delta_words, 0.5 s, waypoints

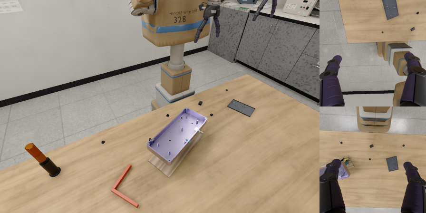R 244 296 856, -1 100 0, 87 1 49, 126, tips 0 -74 146, 0 74 147. L 567 231 975, 0 100 0, -87 0 -49, 126, tips 0 75 146, 0 -74 147. Base. Camera 717, -1 68 74, 100 2 0

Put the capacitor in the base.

R left 1 near 1 tipaway 0 L left 1 near 1 tipaway 0 B500512500
